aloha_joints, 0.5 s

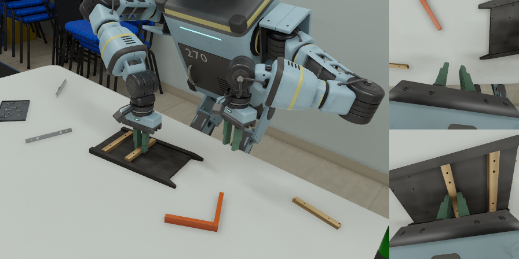R joints 134 -1 -123 88 -73 58 -109, 477 38 786, 1 1 -100, 16 -99 -1, 15. L joints 100 68 -66 131 87 -98 46, 392 298 881, 0 0 -100, -26 -97 0, 26. Torso joints 356. Base. Camera 1223 771 1461, -70 -51 -50, -62 78 8
[1.747, 1.185, -1.153, 2.282, 1.522, -1.716, 0.805, 0.24, 2.340, -0.019, -2.146, 1.532, -1.282, 1.007, -1.902, 0.14, 0.356, 0.000, 0.000, 0.000]

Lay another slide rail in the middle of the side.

[1.747, 1.185, -1.153, 2.281, 1.522, -1.717, 0.805, 0.24, 2.327, -0.026, -2.150, 1.516, -1.286, 1.006, -1.909, 0.00, 0.356, 0.000, 0.000, 0.000]
